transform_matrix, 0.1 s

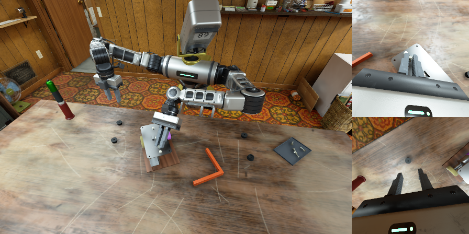R 380 -280 173, 0 0 -100, 0 100 0, 41. L 519 16 117, 79 -3 -62, -12 -99 -11, 10. Base. Camera 871 215 635, -69 -25 -68, -34 94 -1
right matrix: -1.000 0.001 0.002 0.380 0.001 1.000 -0.003 -0.280 -0.003 -0.003 -1.000 0.173; gripper: 0.041
left matrix: 0.604 -0.123 0.788 0.519 -0.164 -0.986 -0.029 0.016 0.780 -0.112 -0.615 0.117; gripper: 0.010
base: 0.000 0.000 0.000

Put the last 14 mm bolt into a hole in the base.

right matrix: -1.000 0.001 0.002 0.380 0.001 1.000 -0.003 -0.280 -0.002 -0.003 -1.000 0.172
left matrix: 0.606 -0.123 0.786 0.519 -0.164 -0.986 -0.028 0.014 0.778 -0.112 -0.618 0.116; gripper: 0.000
